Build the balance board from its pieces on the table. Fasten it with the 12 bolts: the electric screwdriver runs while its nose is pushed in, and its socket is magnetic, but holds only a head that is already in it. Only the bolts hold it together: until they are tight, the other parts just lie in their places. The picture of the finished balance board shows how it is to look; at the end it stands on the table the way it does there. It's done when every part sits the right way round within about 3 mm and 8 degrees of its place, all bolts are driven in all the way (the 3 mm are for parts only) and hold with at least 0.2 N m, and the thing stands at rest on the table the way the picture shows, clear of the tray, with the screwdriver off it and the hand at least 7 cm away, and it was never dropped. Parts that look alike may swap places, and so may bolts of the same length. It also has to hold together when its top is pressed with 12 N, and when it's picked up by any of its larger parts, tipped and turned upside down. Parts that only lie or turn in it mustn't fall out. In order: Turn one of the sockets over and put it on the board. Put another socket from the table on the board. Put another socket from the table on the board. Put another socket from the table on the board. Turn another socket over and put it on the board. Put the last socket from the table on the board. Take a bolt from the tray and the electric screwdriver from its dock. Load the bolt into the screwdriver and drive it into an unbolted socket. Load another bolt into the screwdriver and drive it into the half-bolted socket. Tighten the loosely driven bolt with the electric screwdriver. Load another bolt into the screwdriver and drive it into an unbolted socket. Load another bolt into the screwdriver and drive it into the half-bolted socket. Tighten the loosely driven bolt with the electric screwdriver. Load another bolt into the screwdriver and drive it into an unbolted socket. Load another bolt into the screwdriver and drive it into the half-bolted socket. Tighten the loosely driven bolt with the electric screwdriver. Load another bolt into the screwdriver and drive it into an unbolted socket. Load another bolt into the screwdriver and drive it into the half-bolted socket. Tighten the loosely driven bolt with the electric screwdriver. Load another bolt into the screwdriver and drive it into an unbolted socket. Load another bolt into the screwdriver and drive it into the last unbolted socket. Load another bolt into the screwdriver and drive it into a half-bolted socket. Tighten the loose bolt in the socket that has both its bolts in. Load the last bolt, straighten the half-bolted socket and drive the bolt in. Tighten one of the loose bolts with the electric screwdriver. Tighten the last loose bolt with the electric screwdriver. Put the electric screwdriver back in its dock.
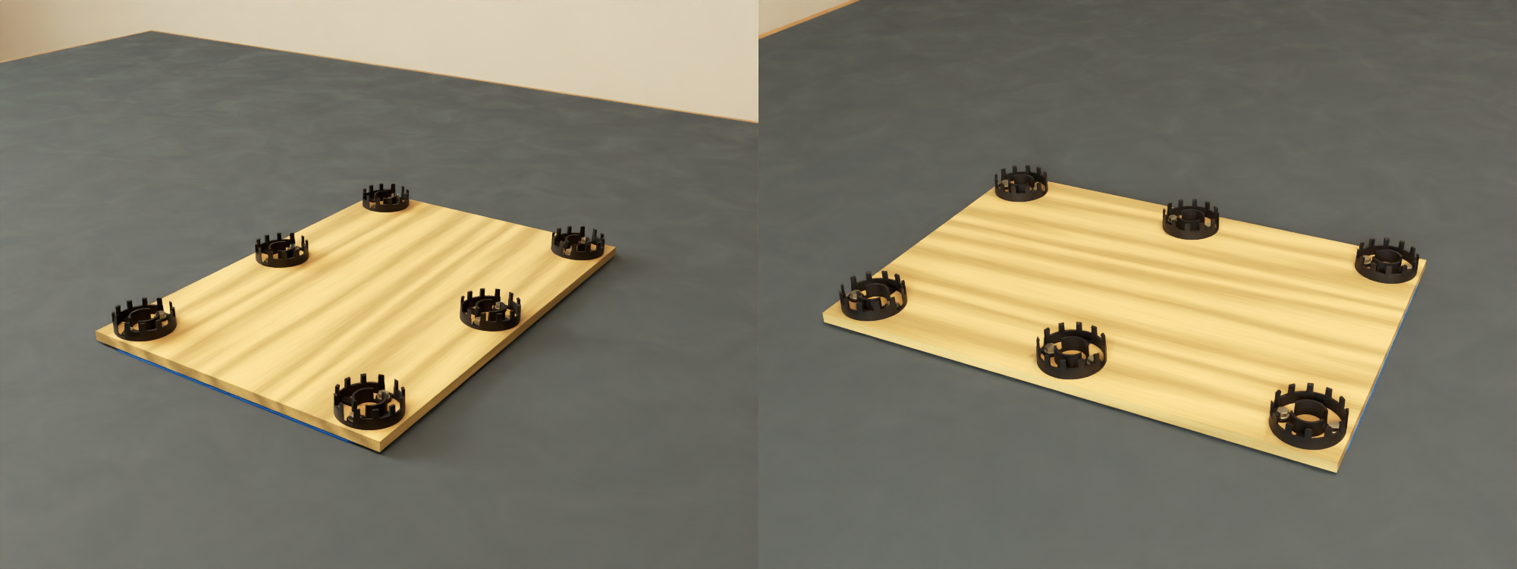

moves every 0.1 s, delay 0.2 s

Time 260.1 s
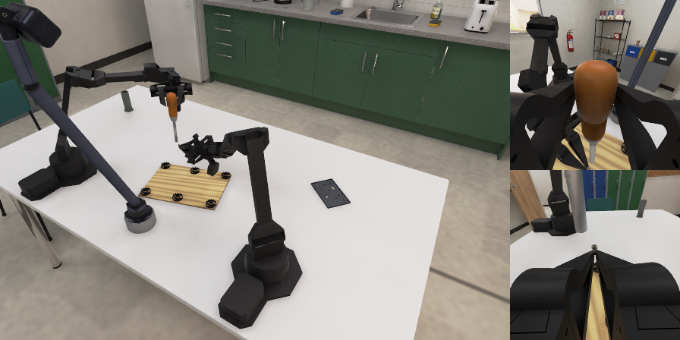C538 R428684515414527543544496590002 L433637504521519404403492477037

L502497507
L501495505
L501493504
hold
hold
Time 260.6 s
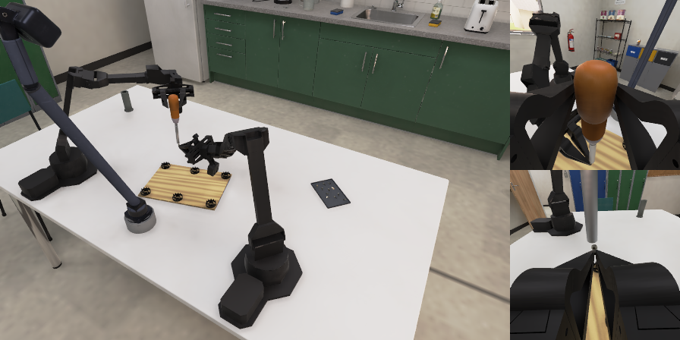C538 R428684515414527543544496590002 L434640506521519404403492477037

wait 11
L499489501
L498491500
L498493500
L497493500
L497492500
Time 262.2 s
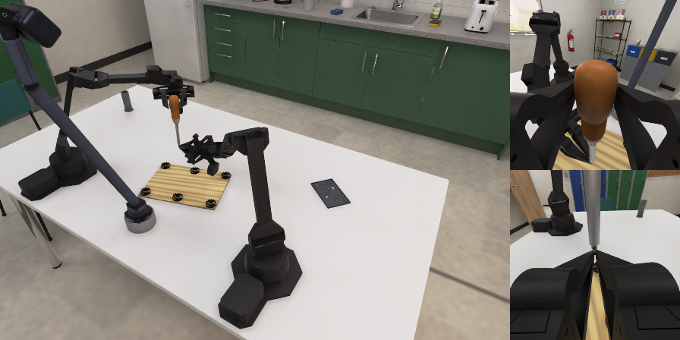C538 R428684515414527543544496590002 L434641507521519404403492477037

hold
hold
L498489500
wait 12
L498488500500497496500
L498487501500494496500
L498486502500490495500
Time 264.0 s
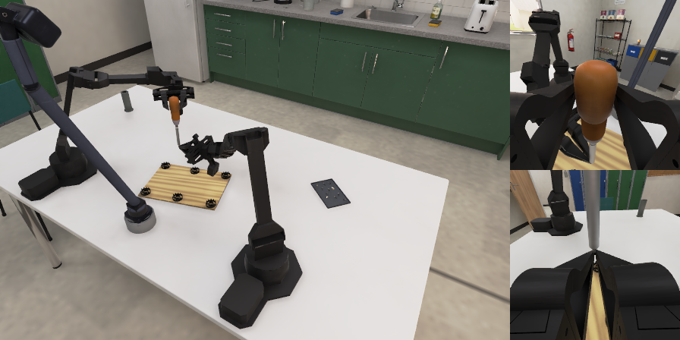C538 R428684515414527543544496590002 L434642507521519404403492477037

L498485502501485495500
L499485501501482495500
L499485500501480495500
L499485500501479495500
L498486500501478494500
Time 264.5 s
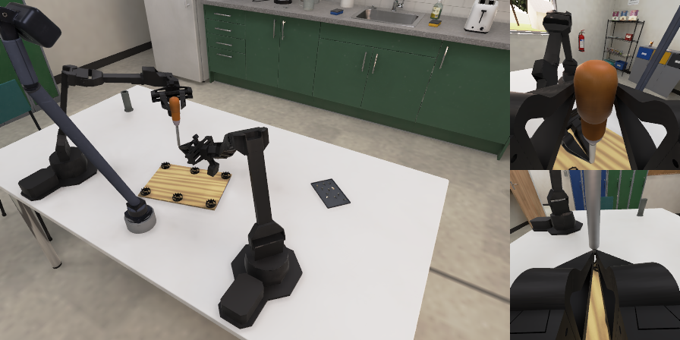C538 R428684515414528543544496590002 L435642507534520408407492464037

L498486500501478494500
L498487501501478494500
L499487501500478495500
L498487502501478495500
L498487502501478495500
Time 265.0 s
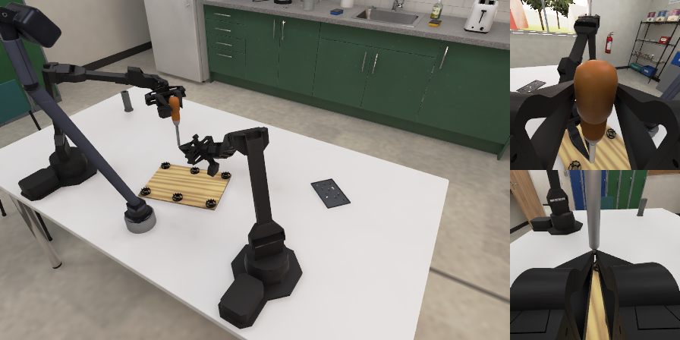C538 R428685515414528543544496590002 L436642509560520422421495438037

L498486502501478495500
L498486503501477495500
L497486503500477495500
L496486503500478495500
L495486503500480496500
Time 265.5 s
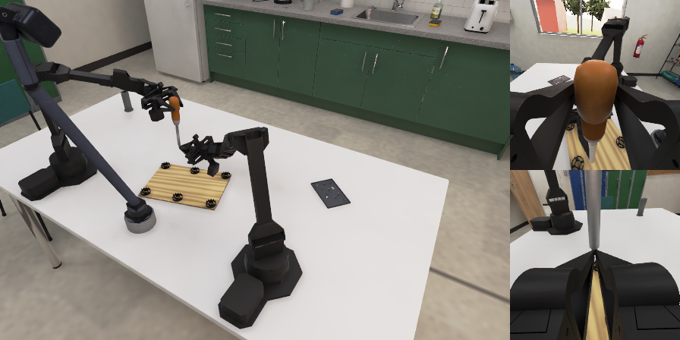C538 R428685515414528543544496590001 L436642511581519444443497418037

L495487502500483497500
L495488501500487498500
hold
hold
hold
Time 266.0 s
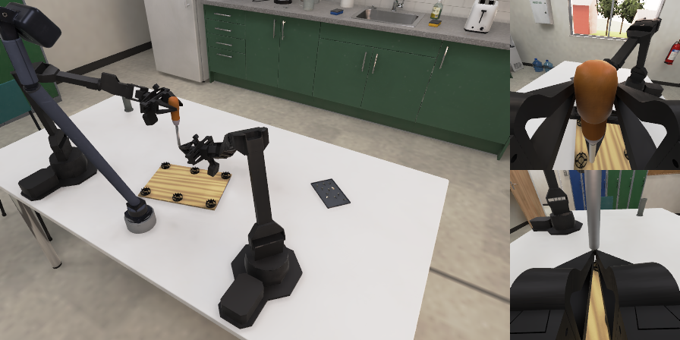C538 R428685515414528543544496590002 L436642512593518467467499406037

L496489499
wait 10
L496489499
hold
L496489500
hold
L496488500
hold
hold
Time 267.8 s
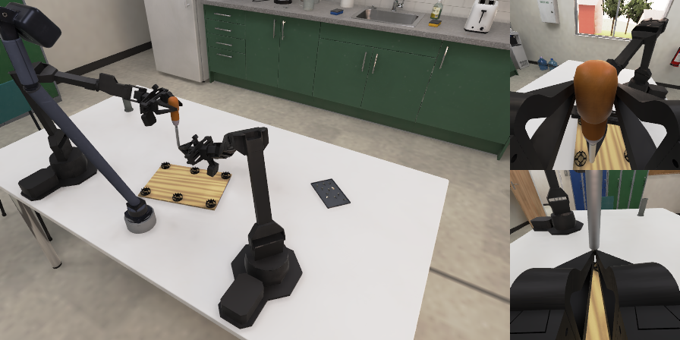C538 R428685515414528543544496590002 L436642513593519470470498405037

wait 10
L496489501
L495489501
hold
L495490501
L495490501
hold
hold
hold
